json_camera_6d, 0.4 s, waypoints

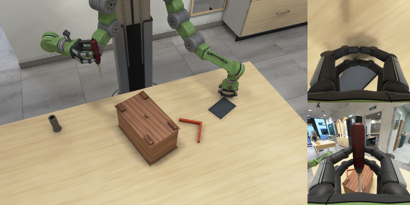R -256 -214 1144, 90 27 -33, -42 70 -57, 20, tips 19 -19 145, 18 17 145, -18 18 146, -18 -18 145. L 454 -53 1636, 4 51 86, 97 20 -16, 0, tips 18 8 130, 18 -6 129, -18 -6 130, -18 7 130. Base. Camera 1988, 0 -65 -76
{"right": {"position": [-0.256, -0.214, 1.144], "rotation": [-0.075, -0.656, -0.751, -0.421, 0.703, -0.573], "gripper": 0.020, "thumb": [0.019, -0.019, 0.145], "index": [0.018, 0.017, 0.145], "middle": [-0.018, 0.018, 0.146], "ring": [-0.018, -0.018, 0.145]}, "left": {"position": [0.454, -0.053, 1.636], "rotation": [0.254, -0.838, 0.483, 0.966, 0.199, -0.164], "gripper": 0.000, "thumb": [0.018, 0.008, 0.130], "index": [0.018, -0.006, 0.129], "middle": [-0.018, -0.006, 0.130], "ring": [-0.018, 0.007, 0.130]}, "base": [0.000, 0.000, 0.000]}

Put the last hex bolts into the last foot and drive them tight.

{"right": {"position": [-0.256, -0.224, 1.146], "rotation": [-0.076, -0.662, -0.745, -0.421, 0.699, -0.578], "gripper": 0.004, "thumb": [0.019, 0.004, 0.134], "index": [0.019, -0.017, 0.127], "middle": [-0.017, -0.016, 0.128], "ring": [-0.017, 0.017, 0.126]}, "left": {"position": [0.455, -0.059, 1.638], "rotation": [0.253, -0.835, 0.488, 0.966, 0.197, -0.165], "gripper": 0.000, "thumb": [0.018, 0.008, 0.129], "index": [0.018, -0.006, 0.128], "middle": [-0.018, -0.005, 0.129], "ring": [-0.018, 0.005, 0.129]}, "base": [0.000, 0.000, 0.000]}
